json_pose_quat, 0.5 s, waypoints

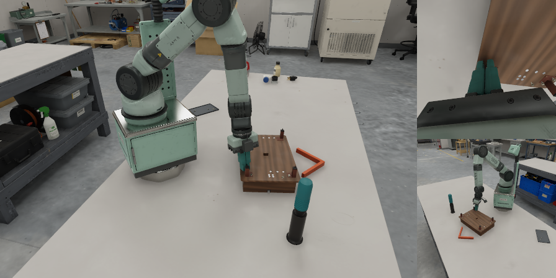R 256 234 86, 16 3 -99, 10 99 5, 6. Camera 920 -245 697, -76 39 -52, 46 89 -2
{"arm": {"position": [0.256, 0.234, 0.086], "rotation": [0.080, 0.051, 0.995, 0.020], "gripper": 0.006}}

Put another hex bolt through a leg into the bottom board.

{"arm": {"position": [0.255, 0.234, 0.081], "gripper": 0.000}}
